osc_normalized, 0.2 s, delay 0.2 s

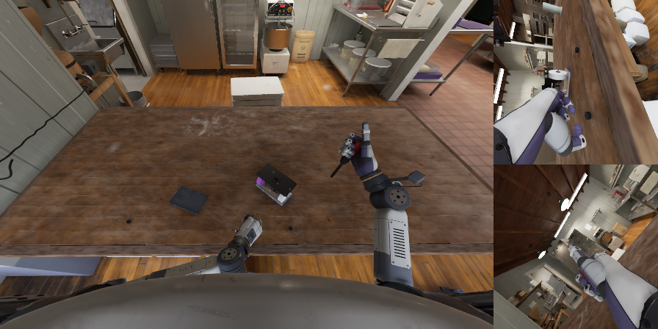R 513 -293 333, 44 87 21, 87 -47 16, 0, tips 68 94 80, 22 40 75, 5 33 61, -12 30 58, -27 40 69. L 343 4 26, 59 31 -74, -50 86 -4, 12, tips 17 -28 106, 17 -67 108, 7 -43 74, -10 -40 66, -21 -39 59. Base. Head 0 52. Camera 125 0 699, 61 0 -79, 0 -100 0

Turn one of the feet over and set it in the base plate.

[0.000, 0.000, 0.000, 0.000, 0.000, 0.000, 1.00, 0.000, 0.000, 0.000, 0.000, 0.000, 0.000, 0.000, 0.000, 0.000, 0.000, 0.000, 0.000, 0.000, 0.000, 0.000, 0.003, -0.003, -0.032, 0.000, -0.015, -0.001, 0.74, 0.000, 0.000, 0.000, 0.000, 0.000, 0.000, 0.000, 0.000, 0.000, 0.000, 0.000, 0.000, 0.000, 0.000, 0.000, 0.000, 0.000, 0.000, 0.000, 0.000]
